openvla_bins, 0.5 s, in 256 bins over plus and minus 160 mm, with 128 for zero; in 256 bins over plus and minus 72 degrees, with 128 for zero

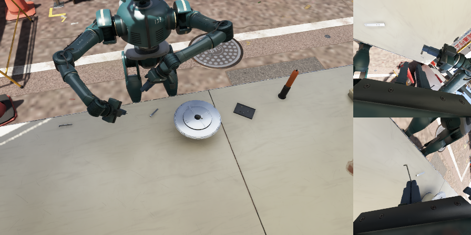R -275 -27 1231, 35 7 93, 36 -93 -7, 1. L -160 -144 1203, -67 53 52, -51 18 -84, 21. Base. Camera 1914, 0 -56 -83

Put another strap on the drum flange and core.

194 95 113 168 138 168 0 114 133 132 128 126 129 48 128 128 128
